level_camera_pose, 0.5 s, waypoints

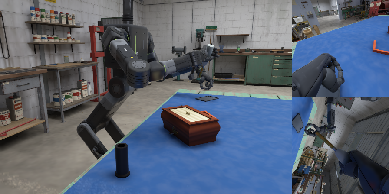R 384 77 1212, 95 11 28, -24 -29 93, 0, tips 18 66 115, 21 78 126, 4 42 121, -12 59 120, -28 64 108. L 405 315 1477, -26 88 -39, -82 1 57, 0, tips 18 -41 106, 19 -53 107, 6 -45 63, -10 -43 56, -22 -42 51. Base. Camera 401, 0 24 97, 100 1 0
R596519553595511528476471593000t500500500i500500500m500500500r500500500l500500500 L601579619474588461418501557000t500500500i500500500m500500500r500500500l500500500 B500500500

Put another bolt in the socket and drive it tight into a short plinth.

R596520554595511528476471593000t501519487i500495500m501493496 L598576614483577439404502530000t502484489i504516488
